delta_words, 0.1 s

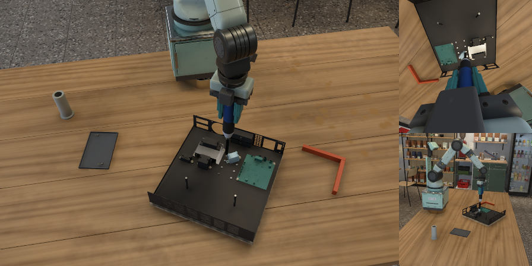R 64 659 617, -1 100 1, -92 -1 40, 32. Camera 892, -2 76 64, 100 2 0

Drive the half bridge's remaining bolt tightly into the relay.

R down 5 close 31
